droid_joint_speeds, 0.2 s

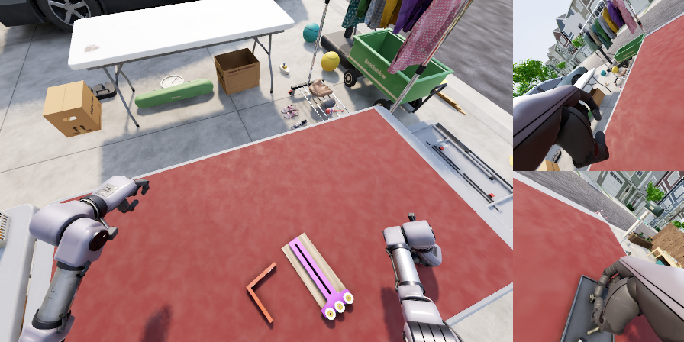R joints 14 25 53 -12 -77 105, 394 -610 767, 1 1 -100, -33 -94 -1, 0, tips 15 38 108, 21 51 109, 5 44 68, -12 41 61, -27 38 55. L joints 0 38 122 38 -64 -1, 509 359 1028, 26 0 -97, -91 35 -24, 9, tips 16 -29 108, 22 -63 110, 5 -43 74, -11 -40 66, -27 -37 59. Torso joints 528. Base. Head 0 58. Camera 229 0 1627, 53 0 -85, 0 -100 0

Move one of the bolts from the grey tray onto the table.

[-0.14, 0.01, 0.36, 0.02, -0.13, -0.14, 1.00, 0.000, 0.000, 0.000, 0.000, 0.000, 0.000, 0.000, 0.000, 0.000, 0.000, 0.000, 0.000, 0.000, 0.000, 0.000, 0.00, 0.00, 0.00, 0.00, 0.00, 0.00, 0.91, 0.000, 0.000, 0.000, 0.000, 0.000, 0.000, 0.000, 0.000, 0.000, 0.000, 0.000, 0.000, 0.000, 0.000, 0.000, 0.000, 0.000, 0.000, 0.00, 0.00, 0.00]
